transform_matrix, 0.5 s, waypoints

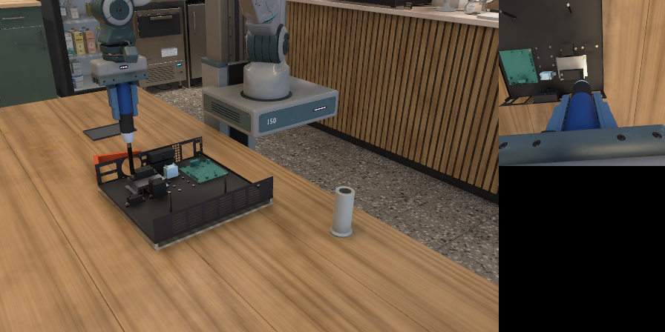R 202 -520 973, 0 0 -100, 2 -100 0, 32. Base. Camera 1146 -868 1304, -72 54 -43, 59 80 0
matrix: 1.000 0.024 0.003 0.202 0.024 -1.000 -0.004 -0.520 0.003 0.004 -1.000 0.973; gripper: 0.032
base: 0.000 0.000 0.000

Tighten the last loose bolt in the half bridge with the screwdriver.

matrix: 1.000 0.024 0.005 0.202 0.024 -1.000 -0.005 -0.520 0.005 0.005 -1.000 0.966; gripper: 0.022
